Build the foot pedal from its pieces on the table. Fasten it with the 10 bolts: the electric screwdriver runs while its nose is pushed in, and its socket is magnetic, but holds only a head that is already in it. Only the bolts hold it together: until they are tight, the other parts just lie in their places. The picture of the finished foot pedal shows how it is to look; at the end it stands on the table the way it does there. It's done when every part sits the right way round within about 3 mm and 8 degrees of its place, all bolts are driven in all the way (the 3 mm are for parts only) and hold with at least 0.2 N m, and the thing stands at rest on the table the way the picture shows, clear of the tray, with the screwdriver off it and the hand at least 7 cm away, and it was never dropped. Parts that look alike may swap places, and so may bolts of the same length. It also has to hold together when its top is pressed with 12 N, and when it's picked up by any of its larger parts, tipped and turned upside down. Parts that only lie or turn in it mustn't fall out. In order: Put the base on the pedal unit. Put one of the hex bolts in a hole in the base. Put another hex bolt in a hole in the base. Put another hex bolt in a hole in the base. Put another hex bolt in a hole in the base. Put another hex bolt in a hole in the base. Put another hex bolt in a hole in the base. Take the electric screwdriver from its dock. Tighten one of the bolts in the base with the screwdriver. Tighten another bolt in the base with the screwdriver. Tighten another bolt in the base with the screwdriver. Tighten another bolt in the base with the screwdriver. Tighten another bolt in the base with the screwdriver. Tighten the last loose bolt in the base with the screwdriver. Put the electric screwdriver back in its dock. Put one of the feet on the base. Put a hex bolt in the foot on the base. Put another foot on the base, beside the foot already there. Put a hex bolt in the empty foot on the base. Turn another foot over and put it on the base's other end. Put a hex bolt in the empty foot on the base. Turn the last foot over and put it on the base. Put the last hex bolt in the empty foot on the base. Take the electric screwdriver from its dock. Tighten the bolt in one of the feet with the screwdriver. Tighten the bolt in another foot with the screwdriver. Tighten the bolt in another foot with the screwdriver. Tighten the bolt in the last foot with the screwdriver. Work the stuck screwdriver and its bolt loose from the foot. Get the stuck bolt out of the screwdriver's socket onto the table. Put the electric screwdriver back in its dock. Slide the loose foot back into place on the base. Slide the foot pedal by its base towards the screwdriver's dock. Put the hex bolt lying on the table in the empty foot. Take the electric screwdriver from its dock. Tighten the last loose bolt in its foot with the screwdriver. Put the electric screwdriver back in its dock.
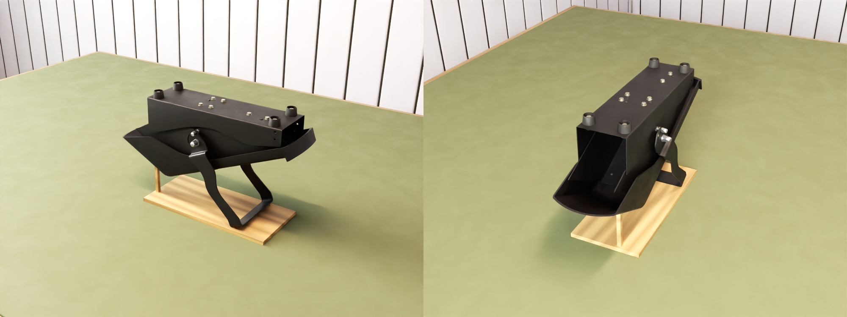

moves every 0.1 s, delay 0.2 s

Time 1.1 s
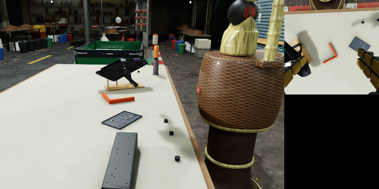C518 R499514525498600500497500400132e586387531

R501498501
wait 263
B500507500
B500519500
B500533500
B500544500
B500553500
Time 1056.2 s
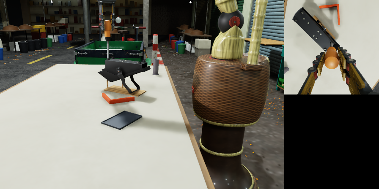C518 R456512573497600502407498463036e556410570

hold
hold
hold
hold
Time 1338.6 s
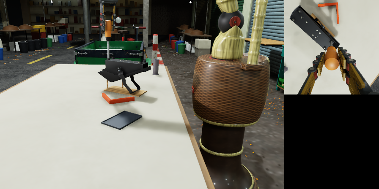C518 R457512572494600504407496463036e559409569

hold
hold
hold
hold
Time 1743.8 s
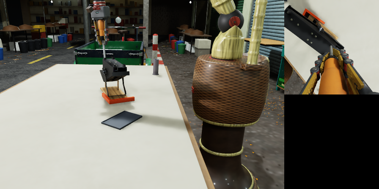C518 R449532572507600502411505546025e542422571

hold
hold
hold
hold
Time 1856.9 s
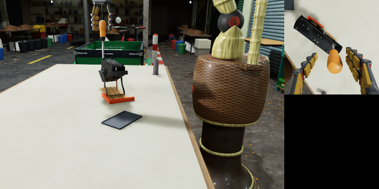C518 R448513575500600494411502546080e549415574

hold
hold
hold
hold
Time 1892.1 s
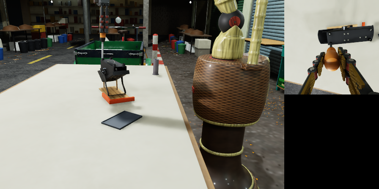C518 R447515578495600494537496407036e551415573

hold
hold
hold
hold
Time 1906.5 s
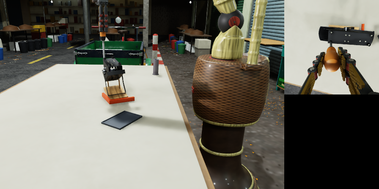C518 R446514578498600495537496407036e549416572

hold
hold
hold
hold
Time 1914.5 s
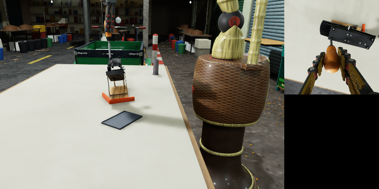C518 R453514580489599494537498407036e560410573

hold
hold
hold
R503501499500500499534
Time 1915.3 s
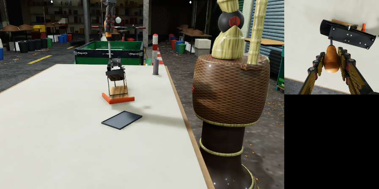C518 R454514580488599494537498407036e560409573

hold
hold
hold
hold
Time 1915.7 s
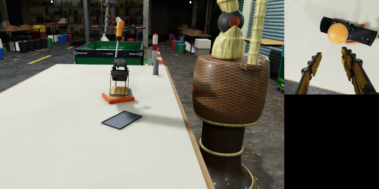C518 R454515579490599494538498407061e559410573

hold
hold
hold
hold
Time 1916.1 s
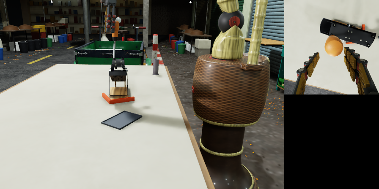C518 R454515579490599494537498407070e559410573

hold
hold
hold
hold
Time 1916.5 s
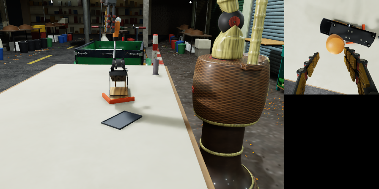C518 R454515579490599494537498407070e559410573

hold
hold
hold
hold
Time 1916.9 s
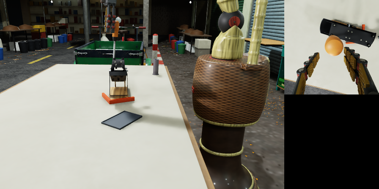C518 R454515579490599494537498407070e559410573

hold
hold
hold
hold
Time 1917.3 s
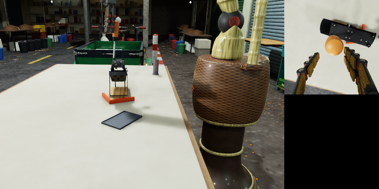C518 R454515579490599494537498407070e559410573

hold
hold
hold
hold
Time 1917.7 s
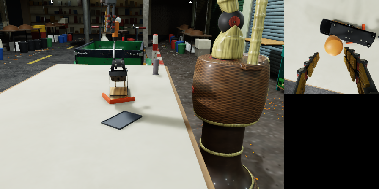C518 R454515579490599494537498407070e559410573

hold
hold
hold
hold
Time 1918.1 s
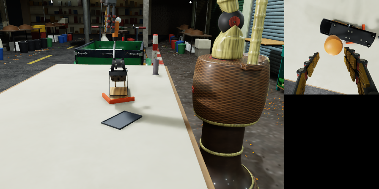C518 R454515579490599494537498407070e559410573

hold
hold
hold
hold
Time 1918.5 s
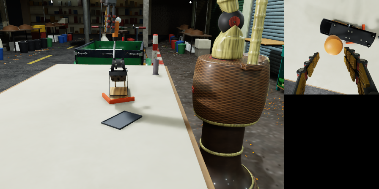C518 R454515579490599494537498407070e559410573

hold
hold
hold
hold
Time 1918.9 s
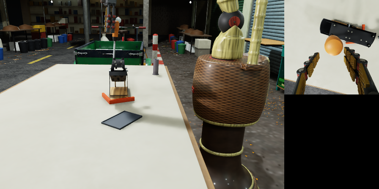C518 R454515579490599494537498407070e559410573

hold
hold
hold
hold
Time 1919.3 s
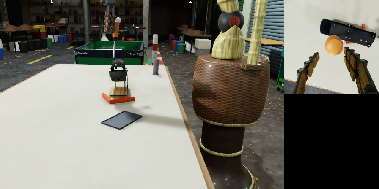C518 R454515579490599494537498407070e559410573

hold
hold
hold
hold
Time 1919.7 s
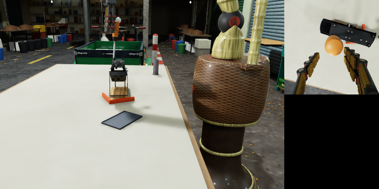C518 R454515579490599494537498407070e559410573

hold
hold
hold
hold
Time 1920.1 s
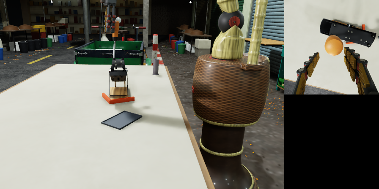C518 R454515579490599494537498407070e559410573

hold
hold
hold
hold
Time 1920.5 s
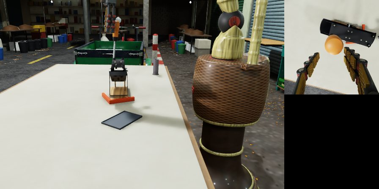C518 R454515579490599494537498407070e559410573

hold
hold
hold
hold
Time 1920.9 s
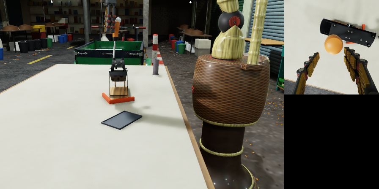C518 R454515579490599494537498407070e559410573

hold
hold
hold
hold
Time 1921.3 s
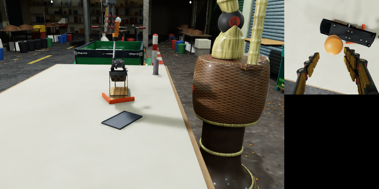C518 R454515579490599494537498407070e559410573

hold
hold
hold
hold
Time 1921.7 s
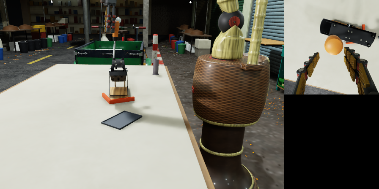C518 R454515579490599494537498407070e559410573

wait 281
R501498501
R501493501
R501487501
R501479501
R501473501
R500469500
R501469500
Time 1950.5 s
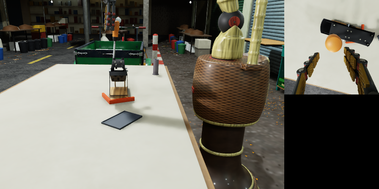C518 R454511579490599494537498407070e560409573

R502469500500502500500
R503471502500505500490
R506476503500512499500
R509481505500520499500
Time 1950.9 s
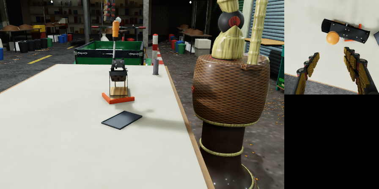C518 R454499579490599494537498407070e563407573

R512488506500530499500
R514493507500536499500
R516496508500540498500
R517498508500542498500
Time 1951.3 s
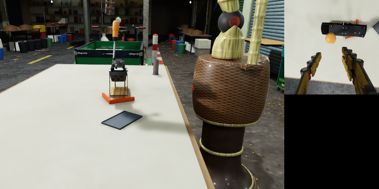C518 R457492580489599497511498401060e567404572

R517498509500543499500
R517498509499543499500
R517497509499543499500
R517497508499543498500
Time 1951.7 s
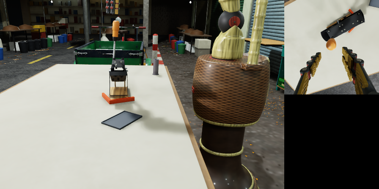C518 R464491583491600503456498410060e571402572

R517498508499542498500
R517498508499542499500
R517498509499543500500
R518497509498543500500
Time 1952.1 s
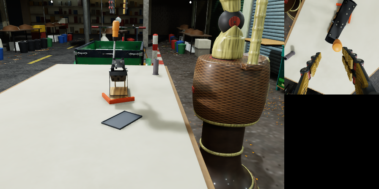C518 R471491585495600506413499451060e574401572

R518498509498543499500
R516498508498542500500
R514500507497541500500
R513500506496539502500
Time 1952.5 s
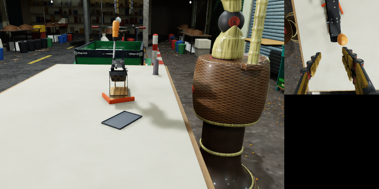C518 R478490587499600506400498508060e579399573

R510501504492535505500
R506503501489529508500
R500506499485523513500
R495509497484518517500e521494503
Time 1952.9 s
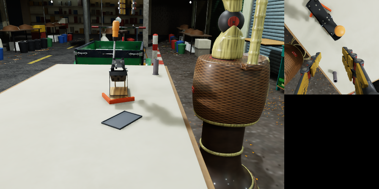C518 R482491588497600500419498558060e584398574

R492511495483515521500
R491512494484513522500
R492514494486512522500
R494515495488510521500
